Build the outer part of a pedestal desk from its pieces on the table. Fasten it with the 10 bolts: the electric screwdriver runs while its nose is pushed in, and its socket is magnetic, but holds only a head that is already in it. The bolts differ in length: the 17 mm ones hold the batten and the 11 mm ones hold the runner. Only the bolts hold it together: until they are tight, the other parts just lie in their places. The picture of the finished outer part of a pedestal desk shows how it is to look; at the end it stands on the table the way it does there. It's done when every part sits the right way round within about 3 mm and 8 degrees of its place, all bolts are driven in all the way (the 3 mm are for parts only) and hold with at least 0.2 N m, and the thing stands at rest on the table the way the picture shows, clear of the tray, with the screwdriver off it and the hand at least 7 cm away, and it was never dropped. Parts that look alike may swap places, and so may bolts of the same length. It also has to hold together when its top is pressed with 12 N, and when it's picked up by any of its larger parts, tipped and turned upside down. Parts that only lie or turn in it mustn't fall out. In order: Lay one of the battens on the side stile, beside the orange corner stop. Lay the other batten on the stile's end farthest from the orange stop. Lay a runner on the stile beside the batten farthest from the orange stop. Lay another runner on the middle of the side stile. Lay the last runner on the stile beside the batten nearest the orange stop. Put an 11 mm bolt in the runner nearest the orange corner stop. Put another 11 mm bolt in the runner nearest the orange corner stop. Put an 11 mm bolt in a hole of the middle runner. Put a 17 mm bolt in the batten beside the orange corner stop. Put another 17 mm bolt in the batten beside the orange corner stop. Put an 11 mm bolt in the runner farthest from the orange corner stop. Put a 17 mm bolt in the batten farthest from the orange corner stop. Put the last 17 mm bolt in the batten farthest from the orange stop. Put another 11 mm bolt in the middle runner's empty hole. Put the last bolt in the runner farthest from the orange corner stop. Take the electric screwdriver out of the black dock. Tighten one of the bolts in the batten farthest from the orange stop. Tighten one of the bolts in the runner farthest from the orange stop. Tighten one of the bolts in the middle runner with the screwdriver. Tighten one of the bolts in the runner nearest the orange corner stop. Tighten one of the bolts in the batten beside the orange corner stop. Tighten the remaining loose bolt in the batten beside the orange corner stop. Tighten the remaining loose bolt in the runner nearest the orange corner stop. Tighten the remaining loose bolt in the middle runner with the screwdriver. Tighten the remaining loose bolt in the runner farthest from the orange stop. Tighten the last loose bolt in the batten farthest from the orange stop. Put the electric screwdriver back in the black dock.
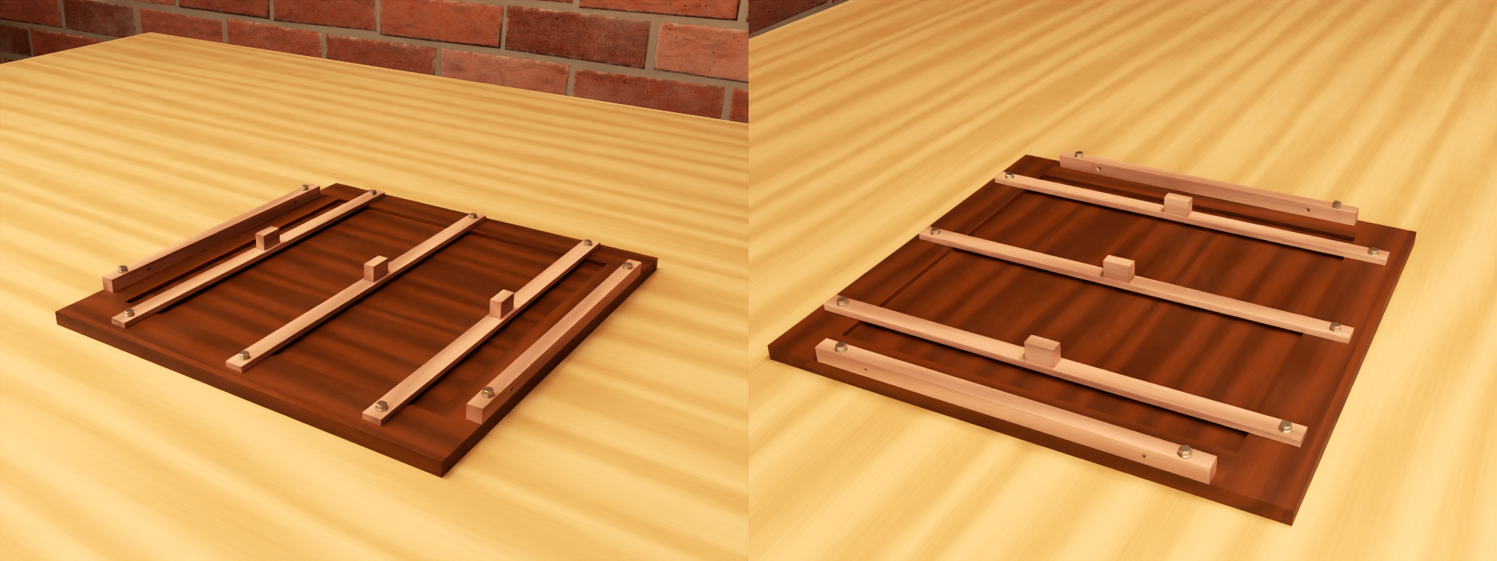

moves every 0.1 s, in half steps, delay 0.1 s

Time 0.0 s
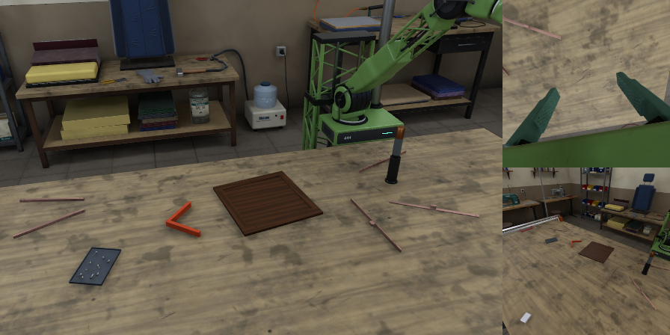C530 R720637517500600501597500523104e669553619

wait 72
R500496500
R500486500e500486500
R500472500e500470500
R500460500e500458500
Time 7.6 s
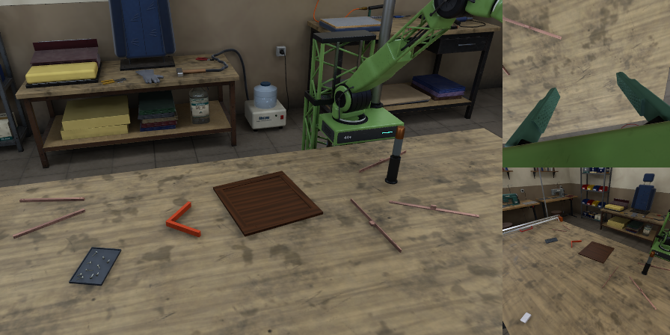C530 R720635517500600501597500523104e669552619

R500452500e500450500
R500444500e500442500
R500436500e500432500
R500432500e502424499
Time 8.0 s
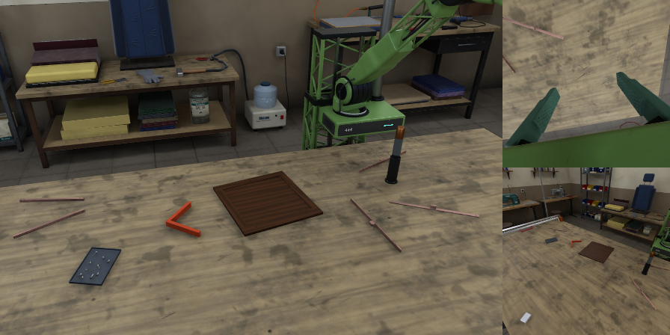C530 R720624517500600501597500523104e669543619

R500430500e502416496
R500430500e505408493
R502434499e505402490
R502438499e505398488
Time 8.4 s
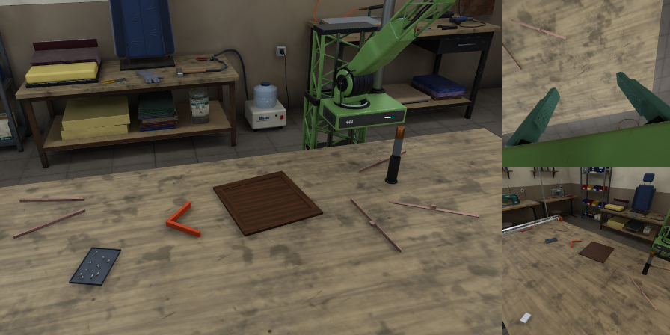C530 R719609517500600500597500523104e669531621

R500444497e507398486
R500452497e508402485
R502462496e508410485
R502474499e508420485
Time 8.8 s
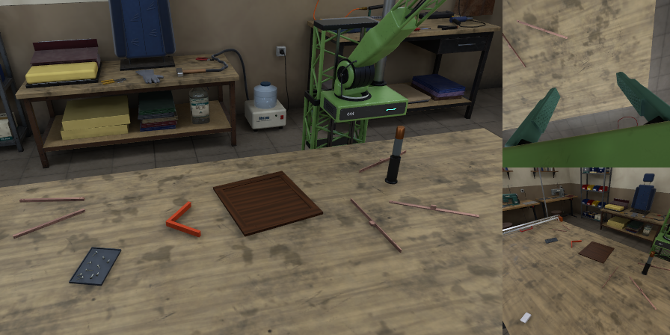C530 R719597517501600500597500523104e668521621

R502488499e507438486
Re506456489
Re505472490
hold
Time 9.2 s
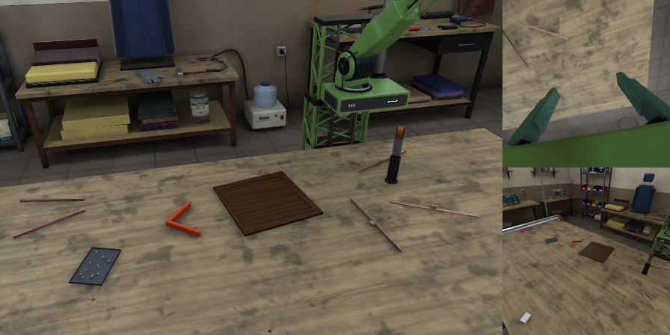C530 R720595517500600501597500523104e669512620

R500498500
hold
hold
hold
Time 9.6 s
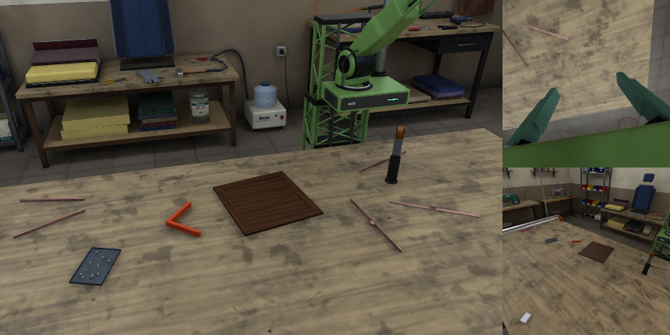C530 R720595517500600501597500523104e669511619

hold
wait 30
B500498496
B500494488
B500489480
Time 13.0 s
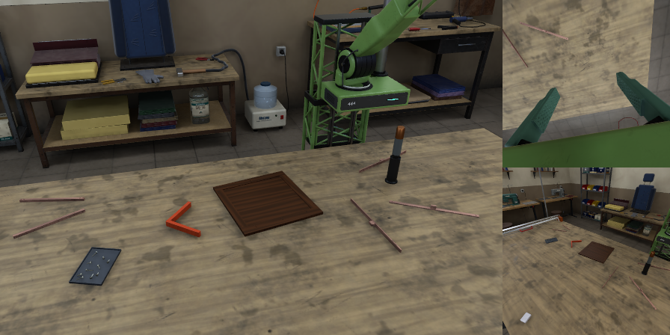C530 R719595516500600501597500523104e669511619

B500484471
B501479463
B501475456
B502470449
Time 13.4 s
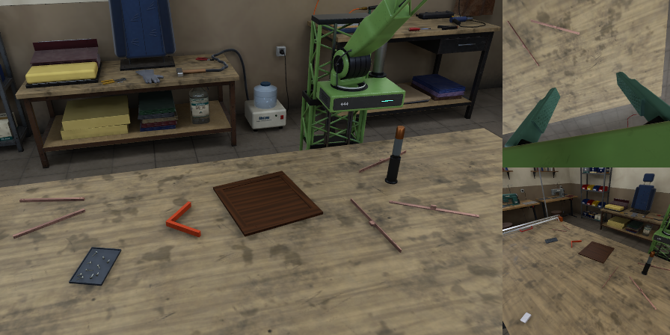C530 R694594507500600501599500515104e653511613

B504466442
B506462436
B509459431
B512456427
